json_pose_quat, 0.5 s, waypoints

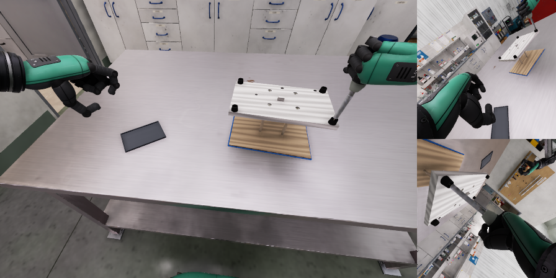R 599 -273 302, 99 7 -10, -8 99 -15, 0, tips 35 64 103, 20 39 66, 5 37 66, -9 34 62, -23 32 59. L 453 272 253, 28 -20 -94, -77 54 -34, 17, tips 17 -24 106, 17 -70 108, 7 -43 74, -10 -40 66, -21 -39 60. Base. Head 7 39. Camera 158 10 492, 65 9 -75, 11 -99 -2
{"right": {"position": [0.599, -0.273, 0.302], "rotation": [0.671, -0.082, 0.736, -0.029], "gripper": 0.000, "thumb": [0.035, 0.064, 0.103], "index": [0.020, 0.039, 0.066], "middle": [0.005, 0.037, 0.066], "ring": [-0.009, 0.034, 0.062], "little": [-0.023, 0.032, 0.059]}, "left": {"position": [0.453, 0.272, 0.253], "rotation": [0.079, -0.455, 0.873, -0.155], "gripper": 0.017, "thumb": [0.017, -0.024, 0.106], "index": [0.017, -0.070, 0.108], "middle": [0.007, -0.043, 0.074], "ring": [-0.010, -0.040, 0.066], "little": [-0.021, -0.039, 0.060]}, "base": [0.000, 0.000, 0.000], "head": [0.114, 0.681]}

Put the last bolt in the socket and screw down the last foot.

{"right": {"position": [0.599, -0.273, 0.297], "rotation": [0.671, -0.079, 0.736, -0.027], "thumb": [0.034, 0.065, 0.103], "index": [0.021, 0.047, 0.056], "middle": [0.005, 0.045, 0.060], "ring": [-0.011, 0.042, 0.056], "little": [-0.022, 0.039, 0.049]}, "left": {"position": [0.452, 0.273, 0.253], "middle": [0.007, -0.043, 0.073], "little": [-0.021, -0.040, 0.059]}}
